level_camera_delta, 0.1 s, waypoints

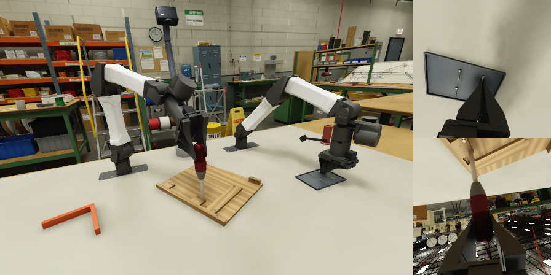R -33 229 505, 50 55 -67, 81 -1 59, 35. L 432 386 650, 0 100 0, 90 0 44, 1. Camera 1161, -2 33 94, 100 5 0

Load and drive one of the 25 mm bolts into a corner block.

R500500500500500501490 L500500500500500500499
